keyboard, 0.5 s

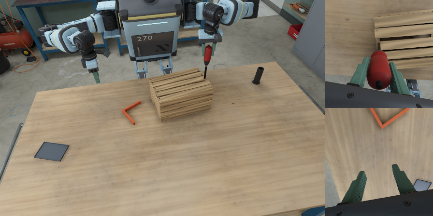R -367 663 857, 0 100 0, 30 0 -95, 52. L 209 606 951, 0 100 -1, -100 0 1, 37. Base. Camera 931, -3 73 69, 100 4 0

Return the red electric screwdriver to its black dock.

L> x10
